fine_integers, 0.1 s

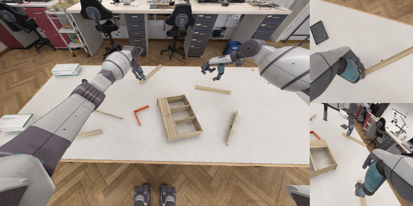R 748 -364 243, 0 0 -100, 70 71 0, 36, tips 22 18 146, 24 94 140, 8 54 93. L 889 121 94, -31 -57 -76, -49 -59 64, 0, tips 21 -47 153, 30 -65 155, 6 -67 154. Base. Camera 166 1 714, 59 1 -81, 2 -100 0
74755,-36443,24270,11966,29044,15,3624,2248,1753,14645,2360,9396,13950,844,5438,9291,88925,12073,9375,23109,-7787,-1592,0,2145,-4687,15303,3047,-6546,15504,551,-6743,15374,0,0,0

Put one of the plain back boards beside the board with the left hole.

74764,-36432,24357,11962,29037,4,2568,2403,2542,13328,2510,8455,13534,838,5388,9333,87308,11418,10746,22134,-9494,-560,0,2339,-6440,14668,2926,-5257,15000,651,-6344,15275,-9,-11,2
